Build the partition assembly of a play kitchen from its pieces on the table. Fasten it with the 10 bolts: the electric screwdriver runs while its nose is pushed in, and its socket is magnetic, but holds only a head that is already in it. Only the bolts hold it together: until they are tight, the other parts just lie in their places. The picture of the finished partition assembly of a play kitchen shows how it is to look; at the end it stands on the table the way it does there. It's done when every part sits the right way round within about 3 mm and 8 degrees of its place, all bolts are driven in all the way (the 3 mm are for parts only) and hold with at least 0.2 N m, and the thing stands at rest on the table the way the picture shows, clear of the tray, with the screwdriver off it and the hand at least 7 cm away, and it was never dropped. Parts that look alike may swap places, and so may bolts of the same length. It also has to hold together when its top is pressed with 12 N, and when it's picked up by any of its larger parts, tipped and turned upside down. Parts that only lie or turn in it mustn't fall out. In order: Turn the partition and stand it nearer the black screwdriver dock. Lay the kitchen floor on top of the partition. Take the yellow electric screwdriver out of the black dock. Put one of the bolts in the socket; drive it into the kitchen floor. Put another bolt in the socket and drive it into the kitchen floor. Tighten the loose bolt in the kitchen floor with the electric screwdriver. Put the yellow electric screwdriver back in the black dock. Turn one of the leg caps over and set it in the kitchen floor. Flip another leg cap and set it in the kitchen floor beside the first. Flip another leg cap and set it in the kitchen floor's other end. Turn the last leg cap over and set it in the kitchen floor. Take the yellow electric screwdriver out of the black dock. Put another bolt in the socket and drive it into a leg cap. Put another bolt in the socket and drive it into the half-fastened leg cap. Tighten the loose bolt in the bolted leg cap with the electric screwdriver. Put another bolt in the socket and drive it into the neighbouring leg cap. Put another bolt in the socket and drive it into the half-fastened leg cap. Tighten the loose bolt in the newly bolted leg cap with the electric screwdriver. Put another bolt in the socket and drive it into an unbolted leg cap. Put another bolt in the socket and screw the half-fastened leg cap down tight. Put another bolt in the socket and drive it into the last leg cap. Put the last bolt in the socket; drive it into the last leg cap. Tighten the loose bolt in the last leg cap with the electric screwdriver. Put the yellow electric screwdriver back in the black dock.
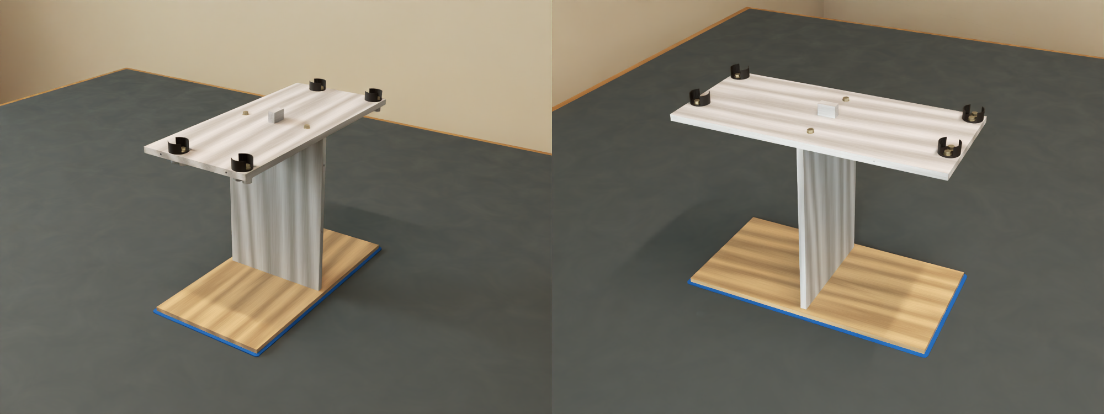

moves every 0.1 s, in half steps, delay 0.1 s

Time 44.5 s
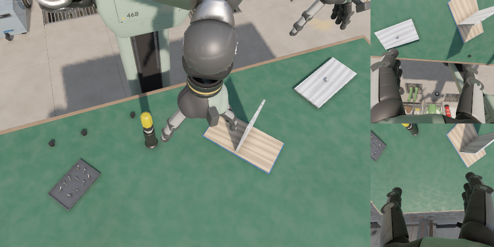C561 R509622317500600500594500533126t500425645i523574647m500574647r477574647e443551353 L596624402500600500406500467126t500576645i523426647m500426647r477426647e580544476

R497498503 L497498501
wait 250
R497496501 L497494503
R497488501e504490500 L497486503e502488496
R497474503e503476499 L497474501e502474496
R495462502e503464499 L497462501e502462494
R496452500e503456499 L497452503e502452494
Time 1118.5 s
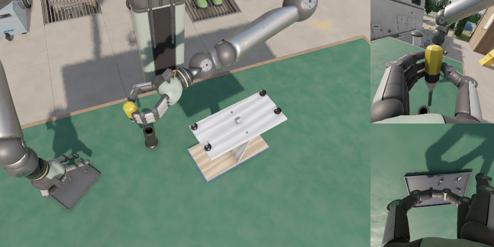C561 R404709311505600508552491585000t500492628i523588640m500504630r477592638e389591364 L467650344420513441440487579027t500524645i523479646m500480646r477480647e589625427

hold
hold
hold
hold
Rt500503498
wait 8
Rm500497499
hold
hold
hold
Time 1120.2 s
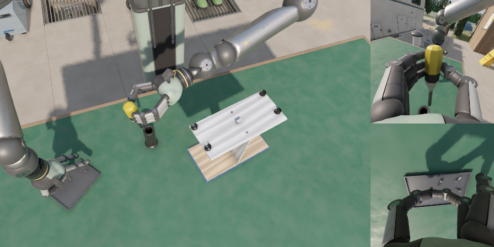C561 R404709311505600508552491585000t500492628i523588640m500504630r477592638e389591364 L467650344420513441440487579027t500524645i523479646m500480646r477480647e589625427

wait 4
Rt500503497
hold
hold
hold
R506496507501504498500
R512496512504512495500
R522494520508524491500m500498499
R531492529515534485500
R540490537521544481500
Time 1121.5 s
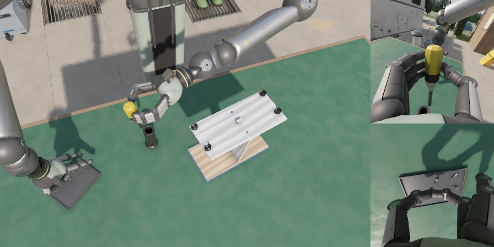C561 R407708314511599512562484577000t500492628i523588640m500504630r477592638e388592365 L467650344420513442440487579027t500524645i523479646m500480646r477480647e589625427

R550488541525552478500
R551488544527556477500
R551488544530556476500
R550486541532554477500
R550486539534552478500
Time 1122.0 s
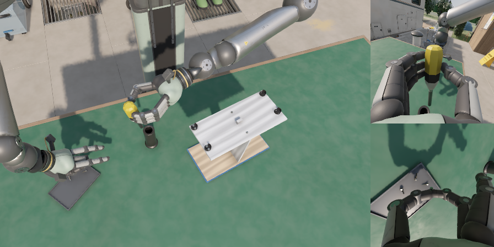C561 R420706324537590522583457536000t500492628i523588640m500505630r477592638e385596368 L467650344420513442440487579027t500524645i523479646m500480646r477480647e589625427

R549488539534548478500
R546488540536546478500
R543486536536544478500
R542486534536542478500
R540488533536540478500
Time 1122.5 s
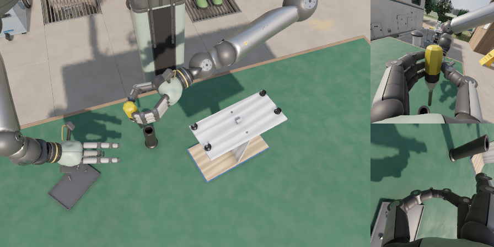C561 R434702334567569525574437475000t500492628i523588640m500505630r477592638e380604376 L467650344420513442440487579027t500524645i523479646m500480646r477480647e589625427

R538488532536538478500 Lr500515495
R537488529537536479500
R534488528535534480500 Lt500475489
R534490526533532479500
R531490524533528479500
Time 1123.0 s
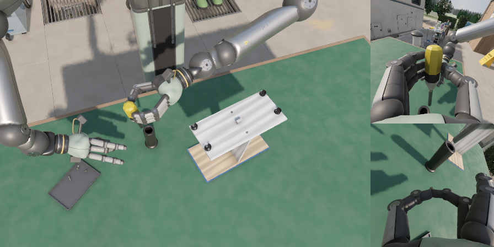C561 R444699341585549519549441436000t500492628i523588640m500505630r477593638e377611384 L467650344420513442440487579027t500524644i523479646m500480646r477480647e589625427

R529490524534526478500 Lt500475490m500513496
R529490524533526479500
R527490523533524479500
R525490522531522479500
R522492519529522480500
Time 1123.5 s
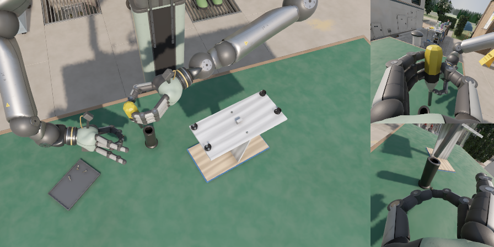C561 R452697347597525508517462409000t500492628i523588640m500505630r477593638e376622397 L467650344420513442440487579027t500524644i523479646m500479647r477480647e589625427

R522492520529522480500
R522490520529520478500
R520490520529520478500
R523492517526518481500
R527494514522514484500
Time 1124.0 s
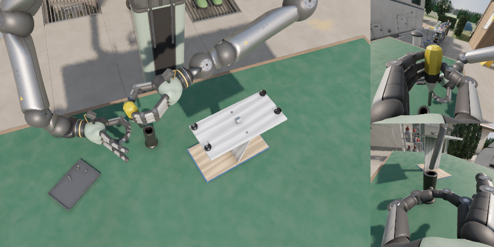C561 R458695351600505492493488401000t500492628i523588640m500505630r477593638e379632411 L467650344420513442440487579027t500524644i523479646m500479647r477480647e589625427

R529494508516510488500
R526496505510506493500
R523498503504504495500
R517498501
R510498502
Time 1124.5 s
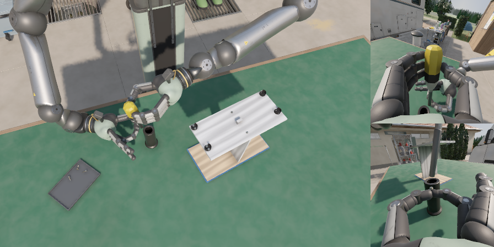C561 R464694352599498486486501401000t500492628i523588640m500505630r477593638e383636416 L467650344420513442440487579027t500524644i523479646m500479647r477480647e588625427

hold
R501498503
Lt500476490
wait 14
R505496502
R513494501
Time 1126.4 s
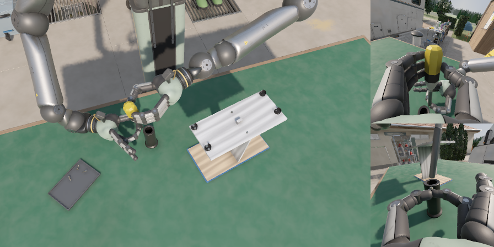C561 R465694352599498486486501401000t500492628i523588640m500505630r477593638e383637416 L467650344420513441440487579027t500524644i523479646m500479647r477480647e588625427

R513496501
R510498502
R505500502
hold
hold
hold
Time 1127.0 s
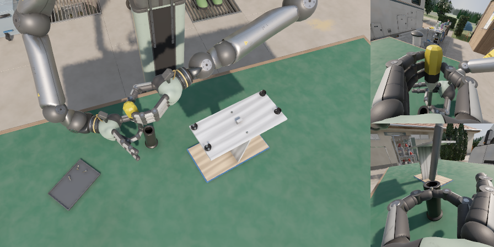C561 R467694352599498486486500401000t500492628i523588640m500505630r477593638e384637416 L467650344420513441440487579027t500524644i523479646m500479647r477480647e588625427

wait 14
Li500514495
hold
hold
hold
hold
hold
hold
hold
hold
hold
hold
hold
hold
hold
L503504503
L501516503e495500498
L501520503
L501512503500500500500
L500508504
hold
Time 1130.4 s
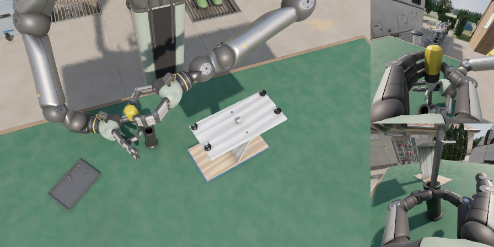C561 R467694352599498486486501401000t500492628i523588640m500505630r477593638e384637416 L467654344420513442440486579027t500524644i523479646m500479647r477480647e587626427

L500500504
L501500507
hold
L503498508
L503498508
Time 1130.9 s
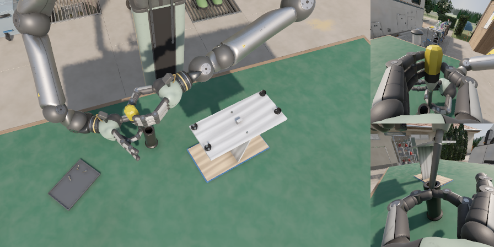C561 R467694352599498486486500401000t500492628i523588640m500505630r477593638e384637416 L467654345420513442440486579027t500524644i523479646m500479647r477480647e588626427

L503500508r500516494
L504500515493500501500
L506500527481500503500
L507500534475500502500
L509502534474500504500
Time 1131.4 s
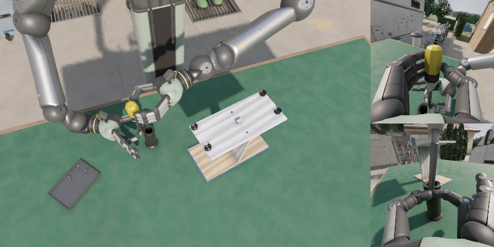C561 R467694352599498486486501401000t500492628i523588640m500505630r477593638e384637416 L468654348420508441440491580027t500524644i523479646m500479647r477480647e588628430

L508506526481500503500
L508510512491500500500
L505510502
L504510500
Lt500476491
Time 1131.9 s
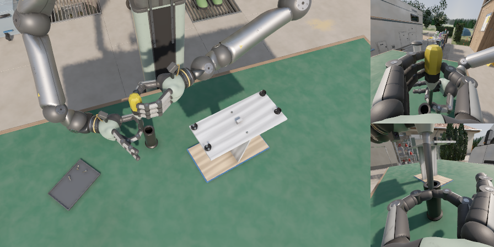C561 R467694352599498486486500401000t500492628i523588640m500505630r477593638e384637415 L469655353420498441441501580027t500524644i523479646m500479647r477480647e588631434

Rm500497500
L504502502r500515495
Rt500504497i500499501m500496499r500501499 L501498503
Rt500505497i500496502 L501496503
Ri500495503r500499500 L502498501
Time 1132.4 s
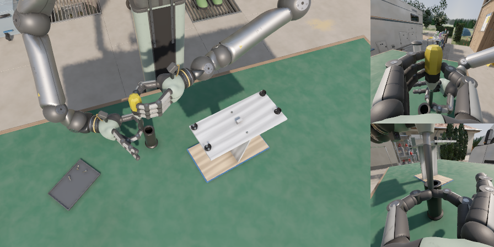C561 R467694352599498486486501401000t500491628i523588640m500505630r477592638e384637416 L469655353420499441441501580027t500524645i523479646m500480646r477480647e588631434

Rt500506496m500495498
Rt500504498m500498500
Ri500501499r500505497
Ri500503498
Rr500507495
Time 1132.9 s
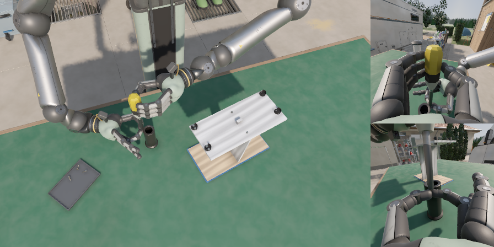C561 R467694352599498486486501401000t500491628i523584642m500505630r477587641e384637416 L469654353420499441441501580027t500524645i523479646m500480646r477480647e588631434

R504496500t500503499i500502499r500503498
Rt500501500i500499501m500499500r500499501
Rt500499500i500498501m500501500r500497502
hold
Rt500498500m500502500
Rt500498500
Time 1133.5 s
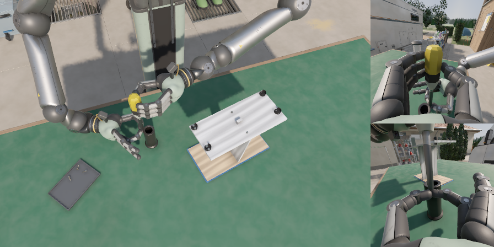C561 R467694352599498486486501401000t500491628i523584642m500505630r477589640e384637415 L469654353420499441441501580027t500524645i523479646m500480646r477480647e588631434

Rt500495500m500505500
Rm500506501
Rt500496500m500506501
Rt500498500m500505502
Rt500501500
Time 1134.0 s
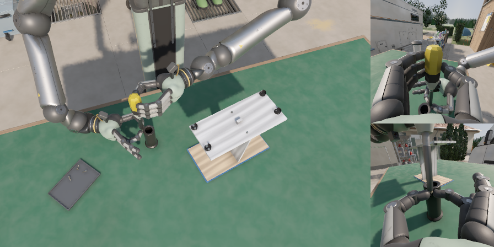C561 R467694352599497486486500401006t500486628i523584642m500510630r477588641e384637415 L469654353420499441441501580027t500524645i523479646m500480646r477480647e588631434

Rt500502500
Rm500501501 L501498503
Rt500502500m500500501 L499494502
L499488502e501494492
Rm500499500 L499480502
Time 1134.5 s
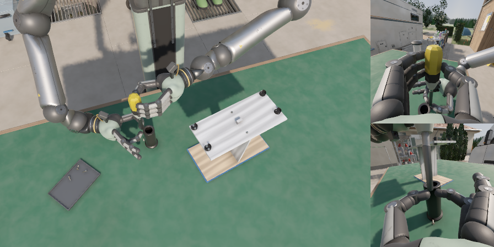C561 R467694352599498486486500401007t500487628i523584642m500512631r477588641e384637415 L468654353420499440440501580027t500524645i523479646m500480646r477480647e588631434

Rm500499500 L501472503
Rm500498500 L501470503
L501476503
L500484504
hold
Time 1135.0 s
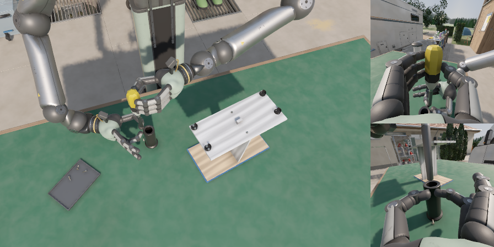C561 R467694352599498486486500401005t500488628i523584642m500511631r477588641e384637416 L468649353420499440440501580027t500524645i523479646m500480646r477480647e590629433

Rm500498499
hold
hold
hold
L501498503
Rm500499500
hold
Li500513496
hold
hold
hold
Rm500500501
hold
hold
hold
hold
hold
hold
hold
hold
Rm500501500
hold
hold
Rm500501501
hold
hold
hold
hold
hold
Lm500514495
hold
hold
hold
hold
hold
hold
hold
hold
hold
hold
hold
Lt500475490
hold
hold
hold
hold
hold
Rm500500501
hold
hold
hold
hold
hold
hold
Rm500501501
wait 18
Rm500501500
hold
hold
hold
hold
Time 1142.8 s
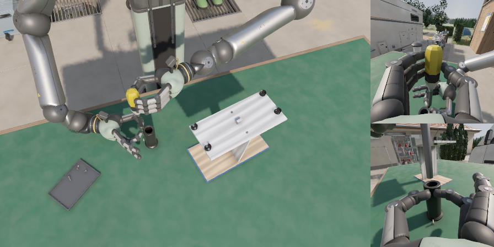C561 R467694352599498486486501401004t500488628i523584642m500510630r477588641e384637416 L468649353420499440440501580027t500524645i523479646m500480646r477480647e590629433

Rt500499500i500501500m500502501r500501500
R497498503t500495501i500509495m500508501r500507495
R491498505497498501500t500491501i500513491m500513501r500510492
R481496509493496506500i500513491m500510500
R470494513485494509500t500494500i500510492m500504499r500505496
R459494524474488515500i500507495r500505496
R452494529463484521500t500498500m500499500
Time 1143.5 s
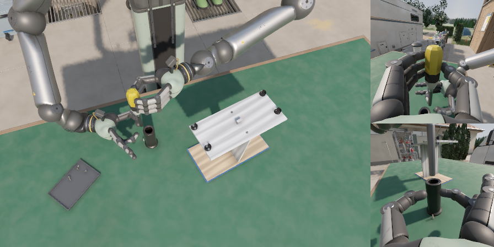C561 R463694353599501488488494401023t500480629i523598633m500521631r477594637e381634415 L468649353420499440440501580027t500524645i523479646m500480646r477480647e590629433

R448496534453480528500i500502498e440438491
R449496537449478532500r500504497
R450496539449476532500r500504497
R456496540449474532500i500501499r500504497
R465496539449472532500r500504496
